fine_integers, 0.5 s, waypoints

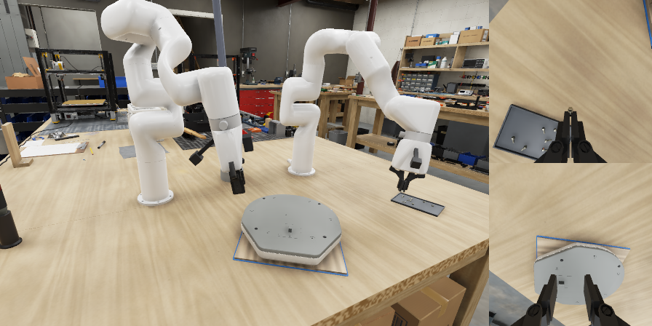R 405 -156 177, 4 20 -98, -89 44 5, 38. L 481 427 91, 9 -24 -97, -77 -63 9, 2. Camera 978 -419 456, -84 41 -34, 43 90 2
40506,-15630,17734,-15725,25527,2231,3793,48095,42708,9147,26701,-12506,2717,185

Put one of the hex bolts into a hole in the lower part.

41625,-3873,17193,-17042,23135,3638,937,46063,34980,9399,22955,-15101,4870,0
